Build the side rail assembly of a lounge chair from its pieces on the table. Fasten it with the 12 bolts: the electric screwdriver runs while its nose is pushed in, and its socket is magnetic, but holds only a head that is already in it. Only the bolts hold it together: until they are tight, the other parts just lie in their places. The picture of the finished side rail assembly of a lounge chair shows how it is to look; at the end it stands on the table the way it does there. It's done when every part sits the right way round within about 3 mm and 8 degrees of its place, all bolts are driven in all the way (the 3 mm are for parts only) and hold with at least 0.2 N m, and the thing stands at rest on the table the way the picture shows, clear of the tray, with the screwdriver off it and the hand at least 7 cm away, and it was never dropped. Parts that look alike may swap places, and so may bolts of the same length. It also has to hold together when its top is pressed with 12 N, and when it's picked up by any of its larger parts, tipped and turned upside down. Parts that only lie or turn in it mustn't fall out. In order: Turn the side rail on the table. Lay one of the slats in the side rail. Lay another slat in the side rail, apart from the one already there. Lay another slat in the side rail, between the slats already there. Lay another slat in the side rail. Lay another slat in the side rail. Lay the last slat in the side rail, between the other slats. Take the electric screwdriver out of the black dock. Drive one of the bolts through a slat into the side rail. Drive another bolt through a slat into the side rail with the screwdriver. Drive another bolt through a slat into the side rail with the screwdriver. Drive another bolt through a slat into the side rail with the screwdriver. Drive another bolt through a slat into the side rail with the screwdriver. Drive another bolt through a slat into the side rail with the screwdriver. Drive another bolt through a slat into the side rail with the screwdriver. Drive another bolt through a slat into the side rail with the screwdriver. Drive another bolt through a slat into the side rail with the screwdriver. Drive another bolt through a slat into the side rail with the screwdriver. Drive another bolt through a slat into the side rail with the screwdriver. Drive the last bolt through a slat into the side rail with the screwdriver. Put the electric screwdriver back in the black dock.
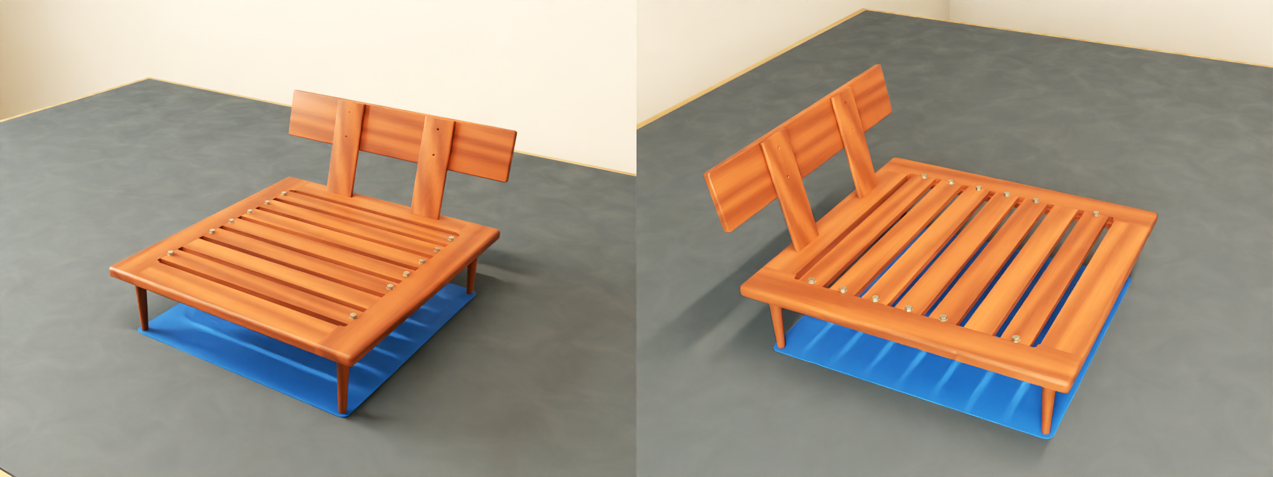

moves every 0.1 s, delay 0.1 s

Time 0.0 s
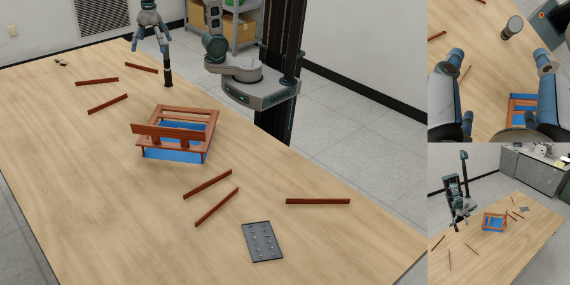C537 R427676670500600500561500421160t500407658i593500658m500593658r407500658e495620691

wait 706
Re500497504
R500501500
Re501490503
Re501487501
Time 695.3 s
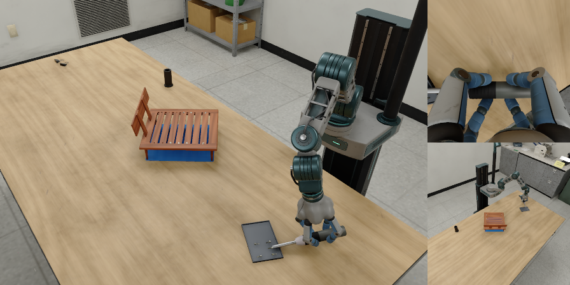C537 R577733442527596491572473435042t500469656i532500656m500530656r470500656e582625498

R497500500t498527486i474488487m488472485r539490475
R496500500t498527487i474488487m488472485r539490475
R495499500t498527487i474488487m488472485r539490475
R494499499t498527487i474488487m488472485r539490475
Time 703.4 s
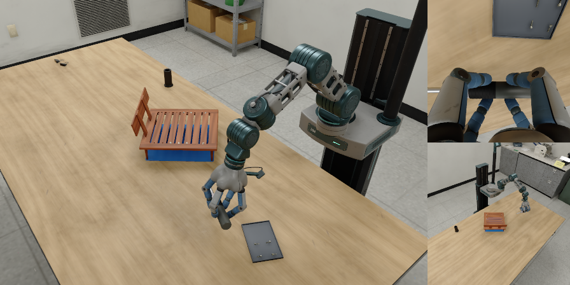C537 R496720461472594481444468424042t500469656i532500656m500530656r470500656e566624512

R462486534496527509500t498527487i474488487m488472485r539490475
R462485538495526509500t498527487i474488487m488472485r539490475
R463484541495526509500t498527487i474488487m488472485r539490475
R465483543495525510500t498527487i474488487m488472485r539490475
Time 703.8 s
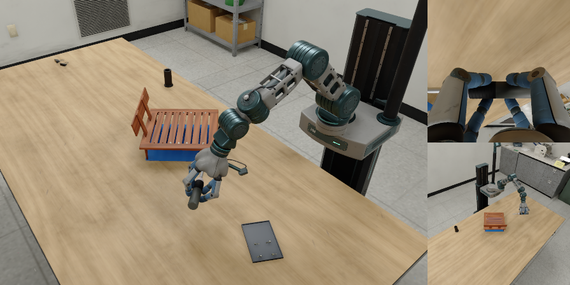C537 R479714476454588490424455453042t500469656i532500656m500530656r470500656e564623515

R468482543495524510500t498527487i474488487m488472485r539490475
R471481544495524510500t498527487i474488487m488472485r539490475
R474480545495523511500t498527487i474488487m488472485r539490475
R476480546495522511500t498527487i474488487m488472485r539490475
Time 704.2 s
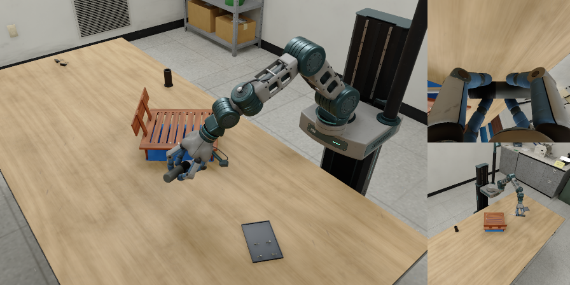C537 R466707495441580502420441486042t500469656i532500656m500530656r470500656e563622519

R477479546495521511500t498527487i474488487m488472485r539490475e499502506
R478478547495521512500t498527487i474488488m488472486r539490476
R481478547495521513500t498527487i474488488m488472486r539490476
R483479548495520513500t498527487i474488487m488472485r539490475
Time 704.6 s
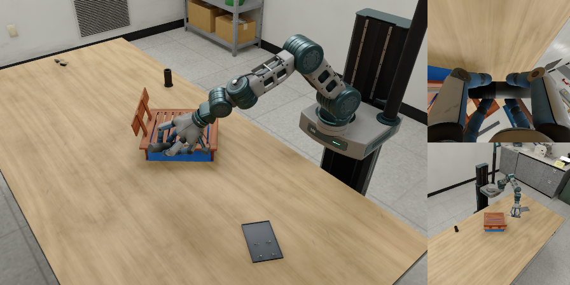C537 R457699512432572514429430511042t500469656i532500656m500530656r470500656e563622521

R485482551496520514500t498527487i474488487m488472485r539490475
R489485552496520514500t498527487i474488487m488472485r539490475
R491486551495519515500t498527487i474488488m488472486r539490476
R492486551495518516500t498527487i474488488m488472486r539490476
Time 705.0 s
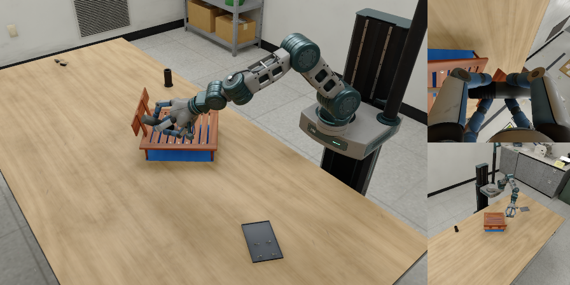C537 R450691534425559531451420534042t500469656i532500656m500530656r470500656e561623525

R495486551496518517500t498527487i474488487m488472485r539490475
R499486552497517517500t498527487i474488487m488472485r539490475
R501488552497517518500t498527487i474488487m488472485r539490475
R502490553497516519500t498527487i474488488m488472486r539490476
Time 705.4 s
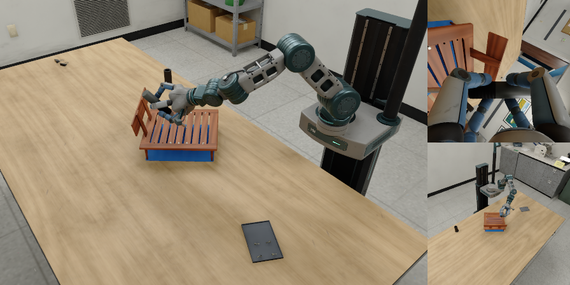C537 R448685556423543547482415549042t500469656i532500656m500530656r470500656e558624528

R505492554498515520500t498527487i474488488m488472486r539490476
R509492556498515521500t498527487i474488488m488472486r539490476
R512491553499513521500t498527487i474488487m488472485r539490475
R514492549499512521500t498527487i474488487m488472485r539490475
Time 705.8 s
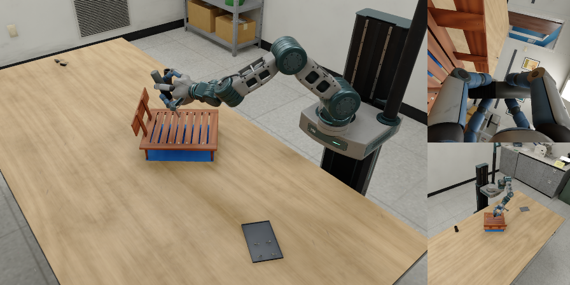C537 R450681580426523563518417552042t500469656i532500656m500530656r470500656e554629532

R516498543500510519500t498527487i474488487m488472485r539490475
R516504536501508517500t498527487i474488488m488472486r539490476
R512511525501506512500t498527487i474488488m488472486r539490476
R507514514501503507500t498527487i474488488m488472486r539490476
